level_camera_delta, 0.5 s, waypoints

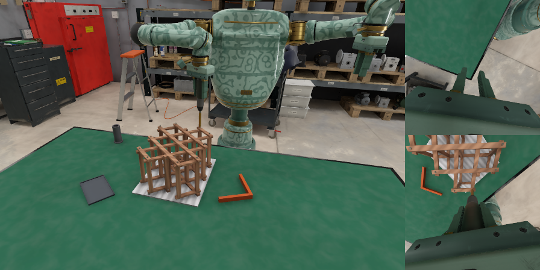R -4 302 932, 2 100 2, -72 0 69, 34. L 569 182 847, 0 100 0, 4 0 100, 26. Base. Camera 628, 1 47 88, 100 -2 0

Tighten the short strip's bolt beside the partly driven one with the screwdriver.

R499505500500500500490 L500500499
